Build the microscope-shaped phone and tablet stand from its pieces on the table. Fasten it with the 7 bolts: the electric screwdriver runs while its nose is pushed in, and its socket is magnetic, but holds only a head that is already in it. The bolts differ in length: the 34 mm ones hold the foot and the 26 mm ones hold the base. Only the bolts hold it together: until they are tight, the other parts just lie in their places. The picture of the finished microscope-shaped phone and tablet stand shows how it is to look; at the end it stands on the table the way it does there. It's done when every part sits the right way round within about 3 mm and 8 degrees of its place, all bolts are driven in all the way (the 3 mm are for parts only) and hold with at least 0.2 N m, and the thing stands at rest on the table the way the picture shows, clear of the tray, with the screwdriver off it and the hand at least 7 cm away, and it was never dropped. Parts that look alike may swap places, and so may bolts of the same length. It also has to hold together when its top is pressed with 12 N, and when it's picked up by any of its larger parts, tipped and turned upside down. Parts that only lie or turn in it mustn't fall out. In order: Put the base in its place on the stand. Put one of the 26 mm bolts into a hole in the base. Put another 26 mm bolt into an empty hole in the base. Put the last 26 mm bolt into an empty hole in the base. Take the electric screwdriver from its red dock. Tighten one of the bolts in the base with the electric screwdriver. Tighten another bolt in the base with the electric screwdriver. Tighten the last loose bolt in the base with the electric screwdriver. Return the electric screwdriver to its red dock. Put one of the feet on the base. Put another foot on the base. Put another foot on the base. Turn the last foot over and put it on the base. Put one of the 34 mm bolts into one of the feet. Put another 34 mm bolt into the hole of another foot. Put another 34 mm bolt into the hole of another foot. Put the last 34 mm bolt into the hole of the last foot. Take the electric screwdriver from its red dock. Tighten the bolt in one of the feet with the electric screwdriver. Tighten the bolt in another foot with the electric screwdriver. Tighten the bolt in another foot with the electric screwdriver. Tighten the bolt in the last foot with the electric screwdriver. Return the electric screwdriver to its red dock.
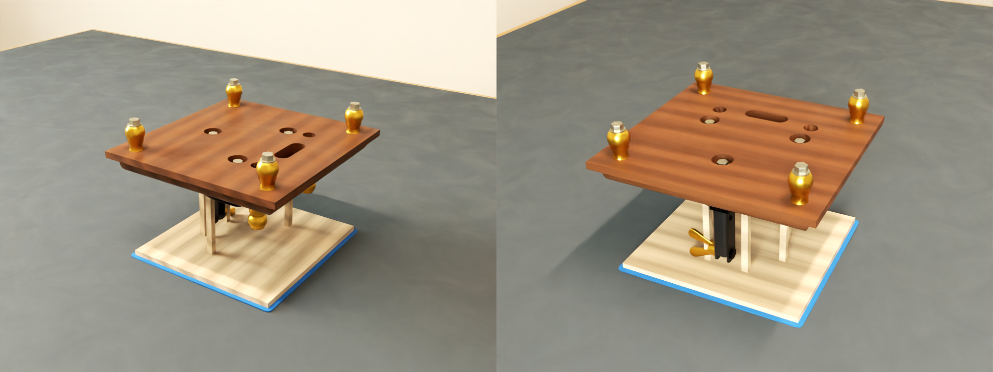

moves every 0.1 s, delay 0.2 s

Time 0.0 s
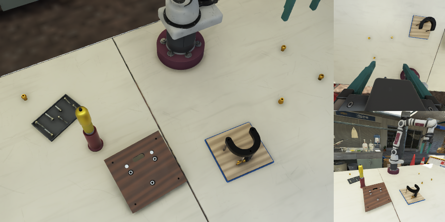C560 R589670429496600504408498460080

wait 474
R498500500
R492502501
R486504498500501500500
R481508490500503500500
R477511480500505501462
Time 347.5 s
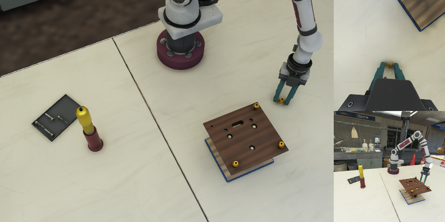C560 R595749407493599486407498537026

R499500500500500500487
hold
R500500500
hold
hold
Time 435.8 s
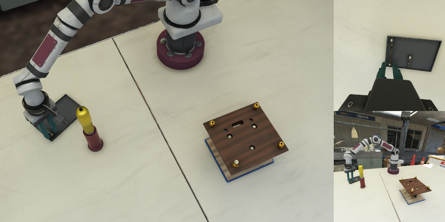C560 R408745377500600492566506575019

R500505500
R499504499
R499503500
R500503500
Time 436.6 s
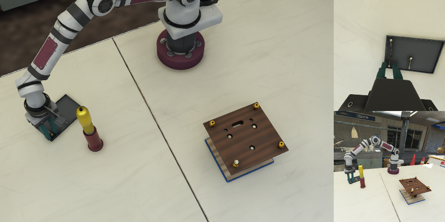C560 R408748377500600492566506575019

hold
hold
hold
hold
hold
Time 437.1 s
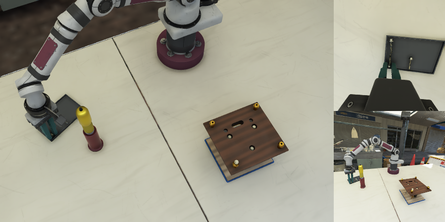C560 R408748377500600492566506575011

R500499500
R500496500
R500491500
R500485500
R500482501
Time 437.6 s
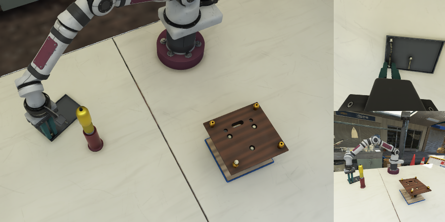C560 R408747377500600492566506575011

R500488501500500500500
R500495500
hold
hold
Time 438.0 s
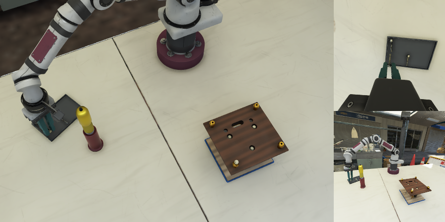C560 R408742378500600491566507575011

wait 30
R500499500
R499492499
R499483497
R501471494500499498500
R504461491499498497500
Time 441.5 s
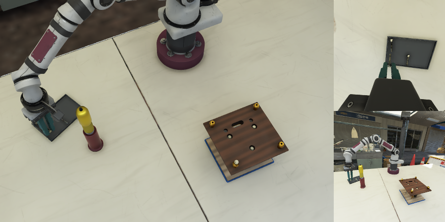C560 R408740377500600491566507575011

R510455486498496494500
R517453481498495492500
R526457477497494490500
R532461475497493489500
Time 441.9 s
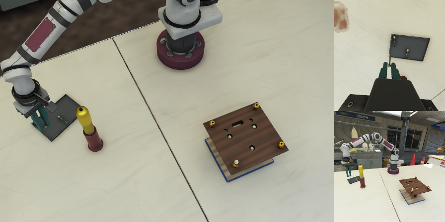C560 R410726374504599490564505577011

R537465473497493488500
R541469472497493488500
R545473472496493489500
R548476474496493489500
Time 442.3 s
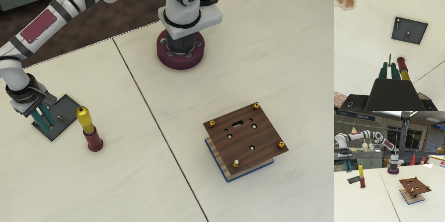C560 R422709364518598487558500582011

R550479477497493489500
R552482481497494488500
R553484486497494488500
R554486489496493488500
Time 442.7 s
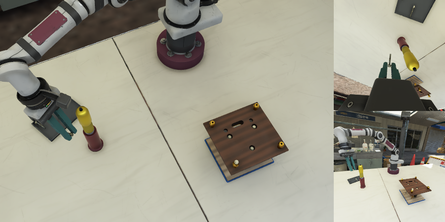C560 R441699353533593486549496587011

R556489492497493488500
R558490493497493488500
R559492495497493489500
R558494497497493489500
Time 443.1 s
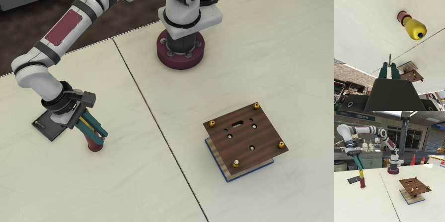C560 R463694348548586485540493591011

R558496501497493489500
R558498506497493488500
R557499510497493488500
R556500513497493489500
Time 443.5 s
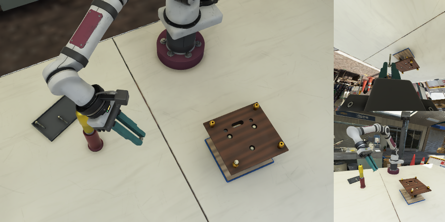C560 R487691346561578487530492595011

R554503517497493489500
R553507522497493489500
R551510525497493489500
R549513528498493489500
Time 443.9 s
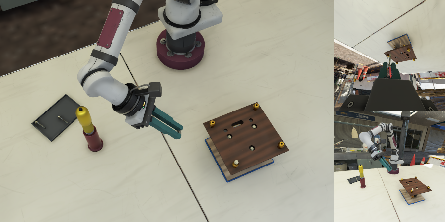C560 R510691351573567489520493598011

R542518529498494490500
R533523530499495493500
R522524526499496496500
R512524521500498497500
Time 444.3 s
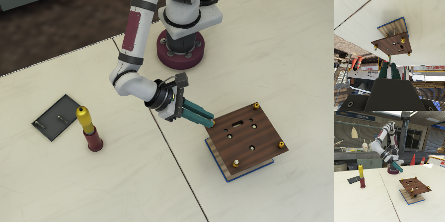C560 R530697362583555494511495599011

R506521514500499499500
R503518508
R501514504
R500510502
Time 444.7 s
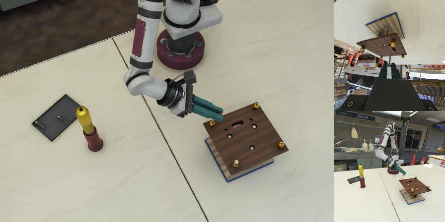C560 R536706371586551496508496600011

R500505500
hold
hold
hold
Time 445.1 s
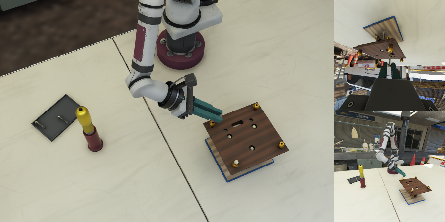C560 R536710372586551496507496600011

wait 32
R499500500500500499500
R499501501
R499502501
R500502501
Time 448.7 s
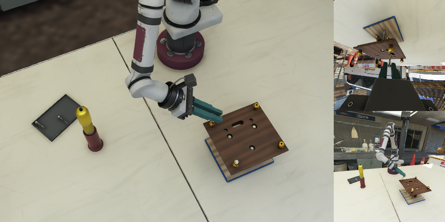C560 R536710371586551496507496600011

R500502500
R499502500
hold
R499501501
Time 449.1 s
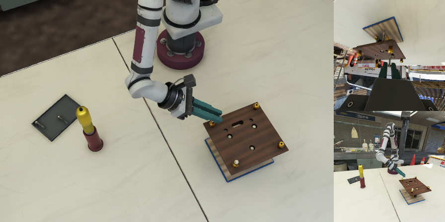C560 R536711372586551496507496600011

R500501500500500498500
R499500499500500496500
R498499499500500493500
R498499500499500491500
